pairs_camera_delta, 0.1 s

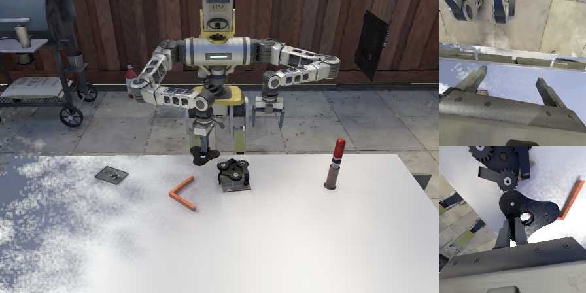R -58 5 1361, -1 81 58, -29 55 -78, 11. L 206 -96 1495, 0 82 58, 99 6 -9, 105. Base. Camera 1685, 1 -82 -58

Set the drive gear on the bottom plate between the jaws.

R: position x=+40 y=+5 z=-14 rotation rx=-0.5 ry=-13.6 rz=-9.5 grip=-11 | L: position x=+0 y=+0 z=+0 rotation rx=+0.0 ry=+0.0 rz=+0.1 | base forward=+0 left=+0 turn_left=+0.0
